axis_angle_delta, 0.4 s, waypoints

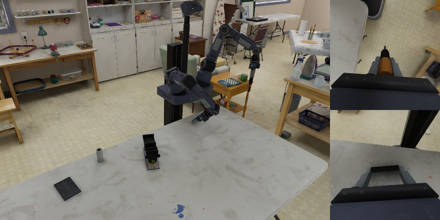R 326 -160 19, -69 -17 -71, -24 97 0, 74. L 402 400 303, -1 0 -100, -25 97 0, 28. Base. Camera 1535 -1383 1081, -69 52 -50, 60 80 1

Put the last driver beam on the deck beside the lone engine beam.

right position: 3.0 -7.7 9.9; rotation: 0.00 -0.05 -1.00 24.3; gripper: 6.0
left position: 0.0 0.0 0.1; gripper: 0.0
